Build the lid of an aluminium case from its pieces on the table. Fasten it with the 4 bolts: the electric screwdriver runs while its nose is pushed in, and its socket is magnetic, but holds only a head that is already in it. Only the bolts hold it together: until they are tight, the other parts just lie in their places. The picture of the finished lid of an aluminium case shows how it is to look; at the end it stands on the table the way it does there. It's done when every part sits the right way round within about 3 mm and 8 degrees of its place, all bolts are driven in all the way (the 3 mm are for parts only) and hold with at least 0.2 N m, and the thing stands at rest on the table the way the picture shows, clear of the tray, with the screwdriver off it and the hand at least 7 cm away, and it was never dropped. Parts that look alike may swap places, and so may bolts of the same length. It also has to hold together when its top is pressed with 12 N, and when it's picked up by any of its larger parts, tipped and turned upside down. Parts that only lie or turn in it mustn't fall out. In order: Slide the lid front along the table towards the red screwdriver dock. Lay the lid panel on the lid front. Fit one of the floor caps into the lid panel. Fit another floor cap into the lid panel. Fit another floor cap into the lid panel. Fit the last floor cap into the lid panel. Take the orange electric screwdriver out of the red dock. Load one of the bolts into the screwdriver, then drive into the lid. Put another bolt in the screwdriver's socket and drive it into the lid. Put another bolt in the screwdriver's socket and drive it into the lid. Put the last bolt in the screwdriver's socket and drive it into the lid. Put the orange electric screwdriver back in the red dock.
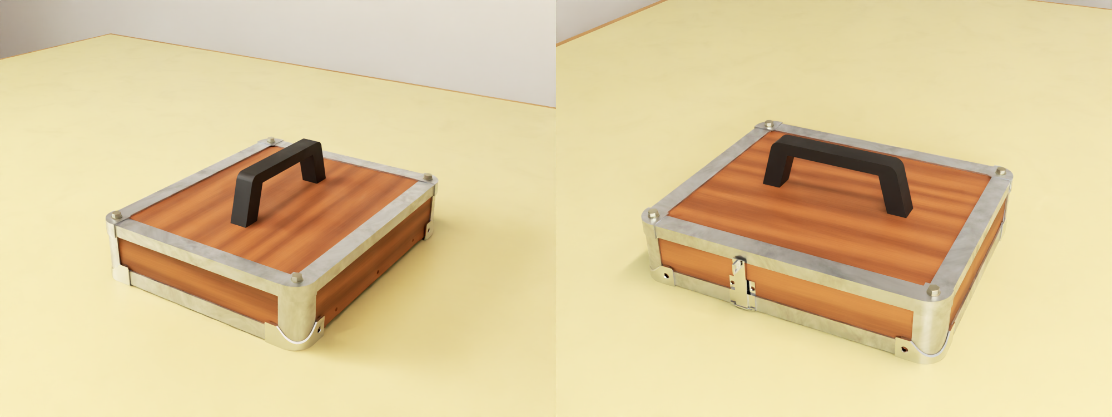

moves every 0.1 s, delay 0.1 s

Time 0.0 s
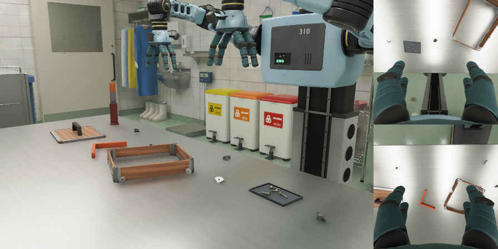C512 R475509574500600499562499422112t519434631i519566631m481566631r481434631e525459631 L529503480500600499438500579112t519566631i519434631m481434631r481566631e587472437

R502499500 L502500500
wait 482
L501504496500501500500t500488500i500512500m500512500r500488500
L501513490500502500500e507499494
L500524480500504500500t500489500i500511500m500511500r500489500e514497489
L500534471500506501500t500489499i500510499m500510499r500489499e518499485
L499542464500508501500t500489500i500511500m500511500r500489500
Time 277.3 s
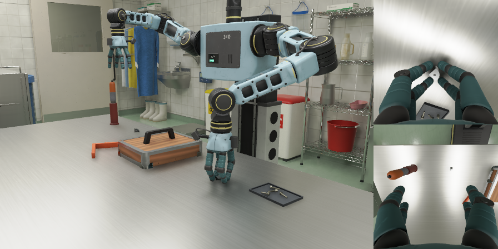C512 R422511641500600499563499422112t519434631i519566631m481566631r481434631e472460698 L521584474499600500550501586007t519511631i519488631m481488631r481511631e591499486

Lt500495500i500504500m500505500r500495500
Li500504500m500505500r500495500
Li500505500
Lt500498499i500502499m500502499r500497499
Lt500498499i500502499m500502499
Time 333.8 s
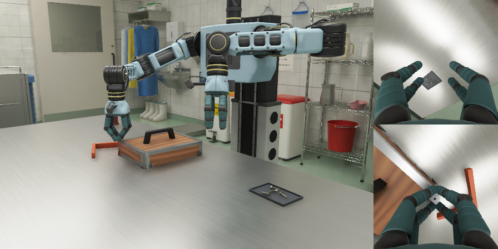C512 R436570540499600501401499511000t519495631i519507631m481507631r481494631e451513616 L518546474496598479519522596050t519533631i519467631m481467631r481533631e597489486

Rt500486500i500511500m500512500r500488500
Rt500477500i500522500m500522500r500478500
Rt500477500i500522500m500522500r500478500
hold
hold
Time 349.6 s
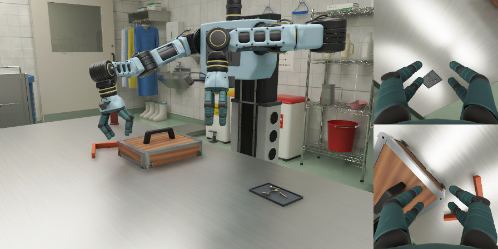C512 R438563535521598498403521511049t519467631i519533631m481533631r481467631e455505609 L518541474496598479519522596050t519533631i519467631m481467631r481533631e597482486

R501465502e502463498 L501464501e498464500
R501467502e503466498 L500467501e498468500
R501474502e504472498 L500474501e498474500
R500483502 L500484502
hold
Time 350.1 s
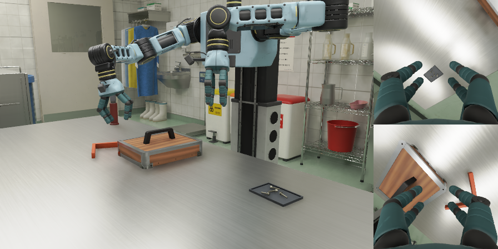C512 R438550535521598498403521511049t519467631i519533631m481533631r481467631e455493609 L518527474496598479519522596050t519533631i519467631m481467631r481533631e597469486

L500497501
hold
hold
hold
hold
hold
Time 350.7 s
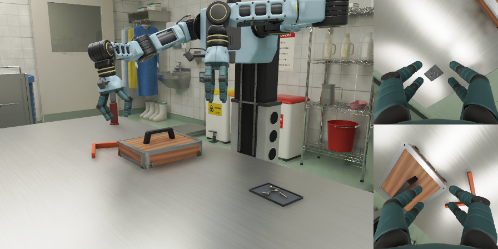C512 R438549535521598498403521511049t519467631i519533631m481533631r481467631e455492609 L518526474496598479519522596050t519533631i519467631m481467631r481533631e596469486

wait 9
R499495507500502500500
R497489515501505501500
R493480528502509501500
R489472540503512501500
R487468549503515501500
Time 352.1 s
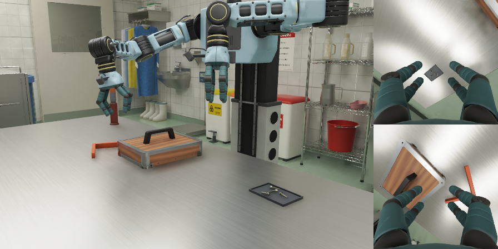C512 R436543542519598497404519520049t519467631i519533631m481533631r481467631e450493618 L518526474496598479519522596050t519533631i519467631m481467631r481533631e596469486

R488466554504517501500
R489464555504518501500
R489463554505519501500e486487546
R488464555505519501500e487480547
R488466556505519501500e489475549
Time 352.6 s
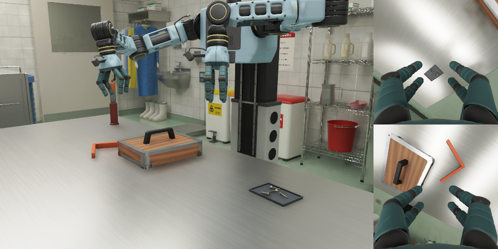C512 R431528565516599497412515545049t519467631i519533631m481533631r481467631e443489639 L518526474496598479519522596050t519533631i519467631m481467631r481533631e597469486

R487469558505520501500
R487473559504520501500
R487476560504521502500
R487480561504521502500
R487483561504521502500
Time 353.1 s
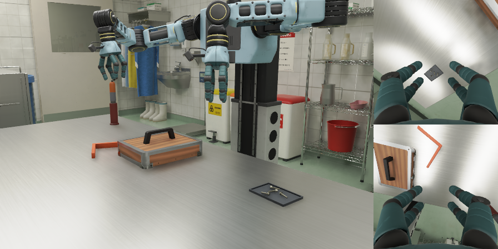C512 R425517589511599498429510570049t519467631i519533631m481533631r481467631e442482662 L518526474496598479519522596050t519533631i519467631m481467631r481533631e596469486

R487486560504521501500
R487488561504521501500
R487491562503520502500
R486494564503519502500
R484497564502519502500
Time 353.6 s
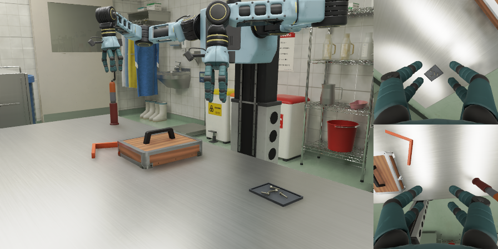C512 R419512615508600499453505588049t519467631i519533631m481533631r481467631e450475683 L517526474496598479519522596050t519533631i519467631m481467631r481533631e596469486

R484500564502519502500
R485503563502519502500
R485506563503519502500
R485507562502519502500
R484510562502518503500
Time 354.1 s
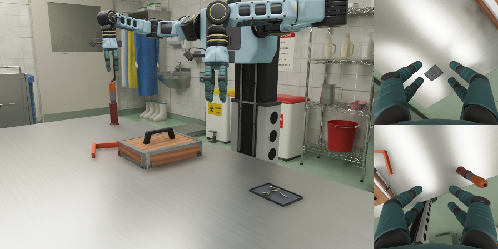C512 R412514643505600499479502598049t519467631i519533631m481533631r481467631e464466698 L517526475496598479519522596050t519533631i519467631m481467631r481533631e596469486

R484513562502518503500
R484516561502518503500
R485519559501517503500
R488518550501514503500
R493515539501511502500
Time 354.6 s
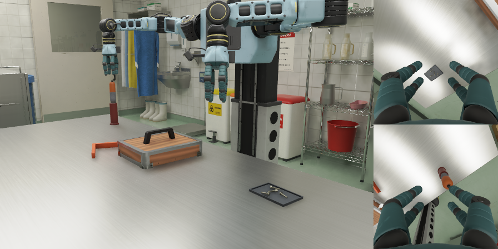C512 R406521668502600500505500600049t519467631i519533631m481533631r481467631e473459704 L517526475496598479519522596050t519533631i519467631m481467631r481533631e596469486

R497509525501507502500
R500504513501504501500
hold
hold
hold
hold
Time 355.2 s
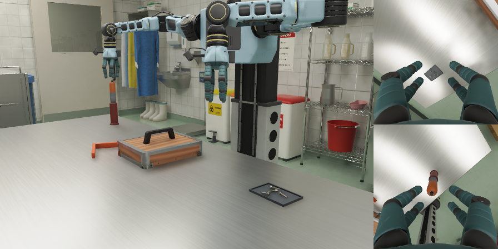C512 R405524674501600501511499599049t519467631i519533631m481533631r481467631e475458704 L517526475496598479519522596050t519533631i519467631m481467631r481533631e596469486

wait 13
R501502500
R502511497
R503521495
R502530494
R501534495
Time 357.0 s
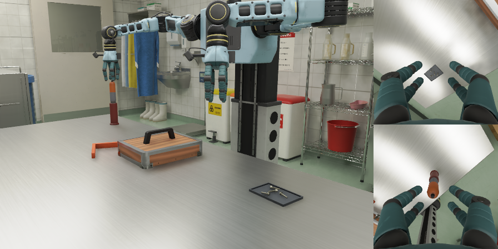C512 R405528673501600501511499599049t519467631i519533631m481533631r481467631e474458704 L517526475496598479519522596050t519533631i519467631m481467631r481533631e596469486

R501535497
R501535498
R502534500
R503532500
R503525500
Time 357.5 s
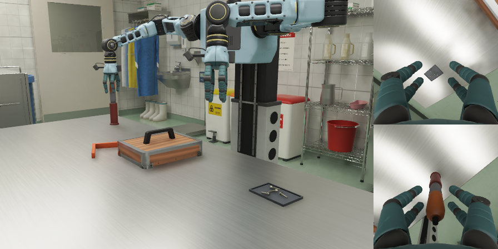C512 R405544672501600501511499599049t519467631i519533631m481533631r481467631e470461702 L517526475496598479519522596050t519533631i519467631m481467631r481533631e596469486

R502518500
R501512500
R501508501
R501504501
hold
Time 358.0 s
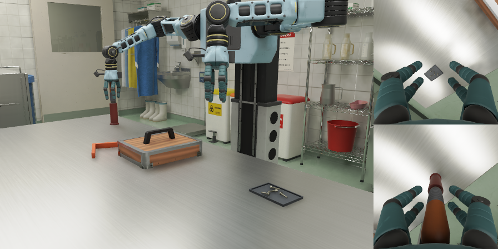C512 R405551672501600501511499599049t519467631i519533631m481533631r481467631e468463701 L517526475496598479519522596050t519533631i519467631m481467631r481533631e596469486

Rt500501500i500499500m500499500r500501500
Rt500505500i500495500m500495500r500505500
hold
Rt500505500i500495500m500495500r500505500
Rt500506500i500495500m500495500r500505500
Rt500506500i500495500m500495500r500505500
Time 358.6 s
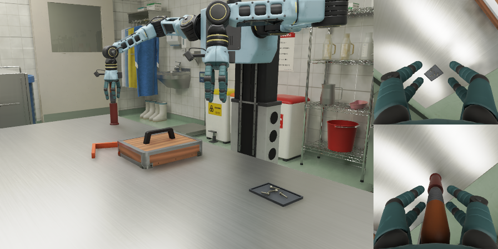C512 R405551672501600501511499599040t519472631i519529631m481529631r481471631e468463701 L518526474496598479519522596050t519533631i519467631m481467631r481533631e596469486

Rt500506500i500495500m500495500r500505500
Rt500506500i500495500m500495500r500505500
Rt500506500i500495500m500495500r500505500
Rt500506500i500495500m500495500r500505500
Rt500506500i500495500m500495500r500505500
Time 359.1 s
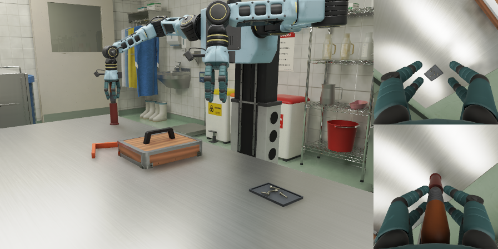C512 R405551672501600501511499599022t519482631i519521631m481521631r481479631e468463701 L518526474496598479519522596050t519533631i519467631m481467631r481533631e596469486

Rt500506500i500495500m500495500r500505500
Rt500506500i500495500m500495500r500505500
Rt500506500i500495500m500495500r500505500
Rt500506500i500495500m500495500r500505500
Rt500506499i500495500m500495500r500505500
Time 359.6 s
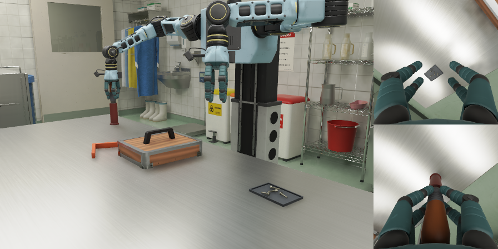C512 R405551672501600501511499599007t519490632i519514631m481514631r481486631e468463701 L518526474496598479519522596050t519533631i519467631m481467631r481533631e596469486

Ri500495500m500495500r500505500
Ri500497500m500494500r500500499
Ri500500499m500493500
Ri500500499m500492499r500500499
Rt500513494i500483492m500483491r500518493
Rt499522488i500470483m500470481r500531484
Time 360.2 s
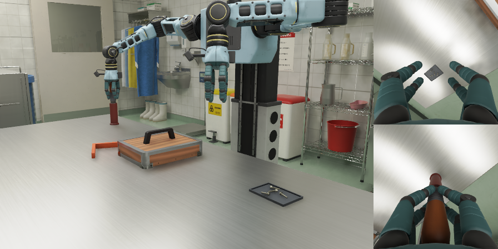C512 R405551672501600501511499599003t519492632i519511631m481510633r481487631e468463701 L518526474496598479519522596050t519533631i519467631m481467631r481533631e596469486

Rt499527482i500463474m500463471r500537474
Rt499524484i500466475m500464473r500536475
hold
R501497500m500466474
R501491499r500533476
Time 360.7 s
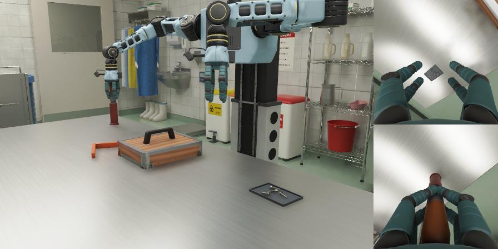C512 R405551672501600501511499599000t520497630i519507630m481506631r481493630e468463701 L518526475496598479519522596050t519533631i519467631m481467631r481533631e596469486

R500484499
R500477499
R501468500
R503460500e510494506
R502452500
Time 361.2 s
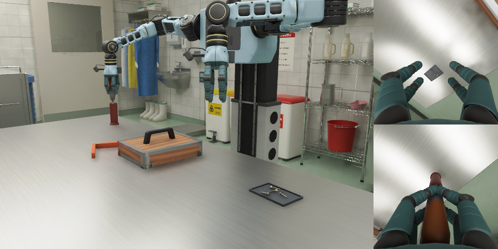C512 R405543672500600501511499599000t520497630i519507630m481506630r481493630e470461702 L517526475496598479519522596050t519533631i519467631m481467631r481533631e596469486

R502447500
R501449500
R501456500
R501470500
R501484500
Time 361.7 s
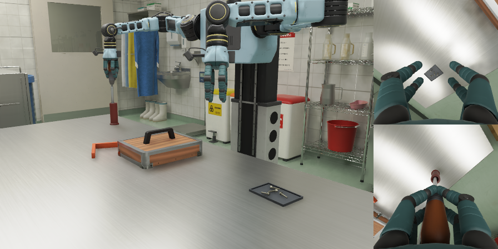C512 R405522672500600501511499599000t520497630i519507630m481505630r481493630e474458704 L517526475496598479519522596050t519533631i519467631m481467631r481533631e596469486

Rt498522485
hold
R502498500
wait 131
Lt500503501i500496501m500497501r500503501
Lt500513502i500487502m500487502r500513502
Lt500524502i500476502m500476502r500524502
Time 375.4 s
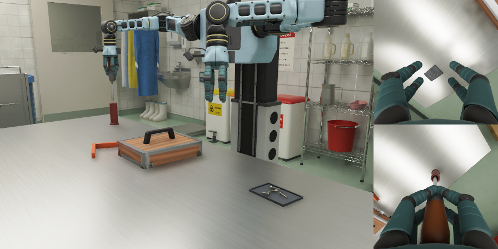C512 R405521672501600501511499599000t520497630i519507630m481505630r481493630e475458704 L517526475496598479519522596054t519535632i519465631m481465632r481535632e596469486

Lt500526499i500472499m500472499r500528499
Lt500520498i500478498m500478498r500521498
hold
hold
hold
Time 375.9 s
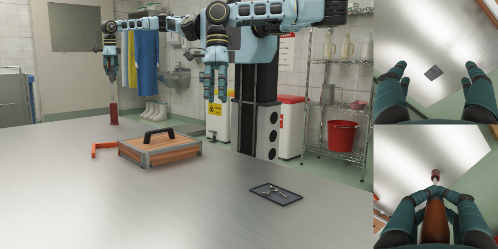C512 R405521672501600501511499599000t520497630i519507630m481505630r481493630e475458704 L517526475496598479519522596112t519566631i519434631m481434631r481565632e596469486

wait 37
R504498498 L502501499500498501500t500491500i500509500m500509500r500492500
R512498491 L505505498500492501500t500488500i500512500m500512500r500489500
R523497482 L508511495501484502500t500490499i500511499m500511499r500490499
R536496471 L510517493501476503500t500490499i500511499m500510499r500490499
R545496463 L512522491501470505500t500489500i500511500m500511500r500490500
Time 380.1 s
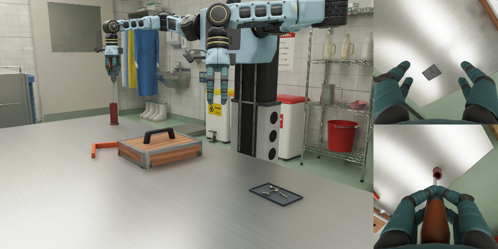C512 R411520667500600501511499599000t520497630i519507630m481505630r481493630e477456705 L519529473498598479504521598090t519553631i519447631m481447631r481553631e597470486

R549497459e511496505 L513524490501467505500t500488494i500513494m500512495r500489496
R548499461 L514525490501466505500t500488488i500513488m500512489r500488490
R540500467m500468475 L515524490501466505500t500484483i500517483m500517483r500485485
R530500475 L515523490500466505500t500487486i500514485m500515485r500485484
R518499485 L515522490500465505500t500490490i500511489m500511488r500488487
